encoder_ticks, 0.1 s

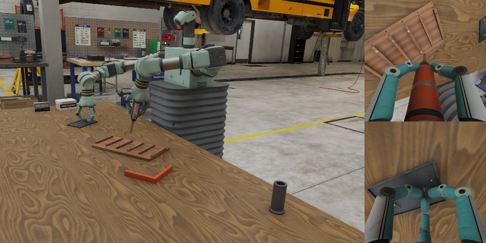R joints 75 35 -85 84 -133 102 38, 556 -213 10, 0 0 -100, -93 37 0, 14, tips 0 -15 132, 13 8 132, -13 7 132. L joints 111 58 -117 98 -83 77 -51, 496 279 158, 2 -40 -92, 50 -79 35, 25, tips 0 21 145, 18 -10 145, -18 -11 145. Torso joints 291. Base. Camera 1074 1505 502, -54 -80 -27, -83 55 4
2906,2447,1079,3000,529,3214,2483,14,0,-15,132,13,8,132,-13,7,132,3313,2708,718,3164,1109,2930,1473,25,0,21,145,18,-10,145,-18,-11,145,291,0,0,2048

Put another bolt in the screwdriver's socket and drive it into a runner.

2893,2443,1083,2990,523,3208,2510,14,0,-15,133,13,7,132,-12,8,132,3315,2708,718,3165,1108,2931,1474,10,0,-5,129,-18,10,115,20,6,114,291,0,0,2048
